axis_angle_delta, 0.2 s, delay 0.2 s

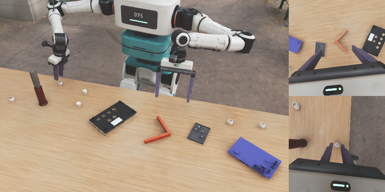R 379 -410 65, 1 -27 -96, -100 -6 1, 35. L 435 301 199, 25 5 -97, 18 -98 0, 128. Base. Camera 1254 525 893, -71 -31 -64, -41 91 1

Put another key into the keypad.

right position: -0.2 -1.1 -1.5; rotation: -0.05 -0.06 -1.00 3.8
base: 0.0 0.0 0.0
